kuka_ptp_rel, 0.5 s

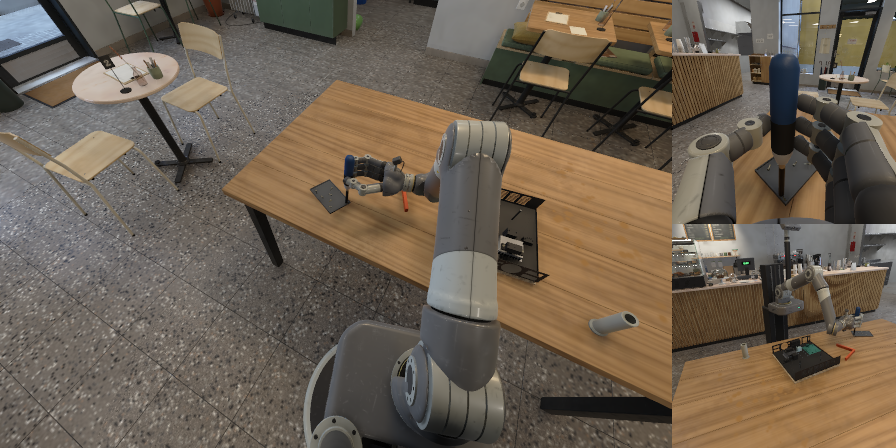R joints -2 59 -7 92 51 119 -100, 631 251 157, -2 100 0, 100 2 -3, 26, tips 0 -26 176, 30 22 177, 0 23 178, -30 23 178. Torso joints 690. Base. Head 12 56. Camera 10 172 787, 55 12 -83, 21 -98 0

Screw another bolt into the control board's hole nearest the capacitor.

PTP_REL {A1 -13.59, A2 -12.56, A3 -8.97, A4 12.30, A5 11.75, A6 -19.40, A7 1.13}
GRIP(10.7)
